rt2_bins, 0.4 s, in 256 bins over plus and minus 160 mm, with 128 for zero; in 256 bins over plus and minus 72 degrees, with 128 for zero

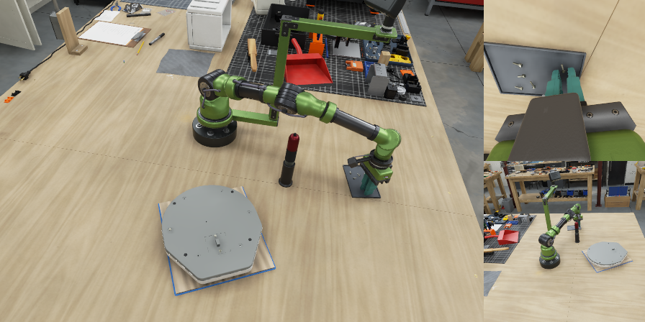R 181 563 16, 0 0 -100, 88 47 0, 14. Camera 1027 251 896, -71 -10 -70, -18 98 5

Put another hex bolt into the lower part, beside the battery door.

0 128 128 128 128 128 128 255
